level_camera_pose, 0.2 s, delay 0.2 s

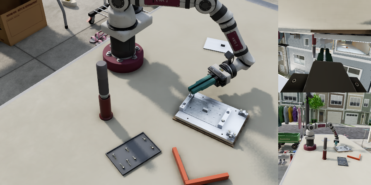R 199 757 813, -85 15 -51, 51 -3 -86, 6. Camera 821, 1 69 72, 100 -1 0
R550689453415515449551497414006

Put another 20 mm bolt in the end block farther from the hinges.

R550691453415515449551497414000
